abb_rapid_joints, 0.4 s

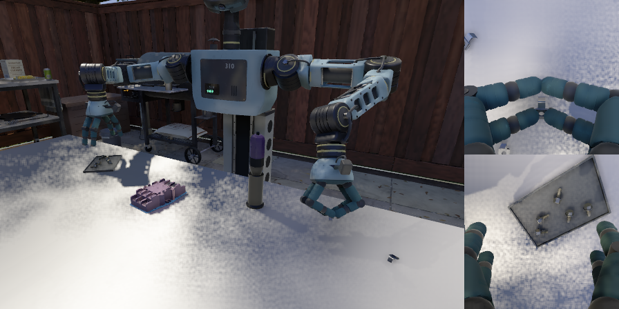R joints 55 78 -53 119 85 -95 29, 401 -330 91, 0 0 -100, 99 17 0, 112, tips 19 -66 131, 19 66 131, -19 66 131, -19 -66 131. L joints 38 93 -53 111 66 -60 146, 458 481 42, 37 19 -91, 47 -88 0, 0, tips 19 6 109, 19 -7 109, -19 -10 109, -19 10 109. Torso joints 591. Base. Camera 1002 543 375, -82 -46 -34, -49 87 1
T_ROB_R: MoveAbsJ [54.5,77.7,-52.9,119.4,84.8,-95.4,29.2], vmax, fine, tool0;
T_ROB_R: g_MoveTo 111.7;
T_ROB_R: Set_thumb [18.6,-65.9,131.1];
T_ROB_R: Set_index [18.6,65.8,131.2];
T_ROB_R: Set_middle [-18.6,65.8,131.2];
T_ROB_R: Set_ring [-18.6,-65.8,131.2];
T_ROB_L: MoveAbsJ [37.9,92.9,-52.9,111.4,65.8,-59.7,145.8], vmax, fine, tool0;
T_ROB_L: g_MoveTo 0.0;
T_ROB_L: Set_thumb [18.6,6.2,108.7];
T_ROB_L: Set_index [18.6,-7.0,108.6];
T_ROB_L: Set_middle [-18.6,-10.2,109.1];
T_ROB_L: Set_ring [-18.6,10.2,109.0];
Set_torso [590.5];
Set_base [0.0,0.0,0.0];

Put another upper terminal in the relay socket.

T_ROB_R: MoveAbsJ [54.5,77.6,-53.0,119.2,84.7,-95.4,29.2], vmax, fine, tool0;
T_ROB_R: Set_thumb [18.6,-65.8,131.2];
T_ROB_R: Set_index [18.6,65.7,131.2];
T_ROB_R: Set_middle [-18.6,65.7,131.2];
T_ROB_R: Set_ring [-18.6,-65.7,131.2];
T_ROB_L: MoveAbsJ [45.4,87.2,-43.2,112.9,71.5,-78.3,141.1], vmax, fine, tool0;
T_ROB_L: Set_thumb [18.6,5.2,108.2];
T_ROB_L: Set_index [18.6,-5.2,107.5];
T_ROB_L: Set_middle [-18.6,-7.2,107.7];
T_ROB_L: Set_ring [-18.6,8.3,107.7];
Set_base [0.0,0.1,0.0];
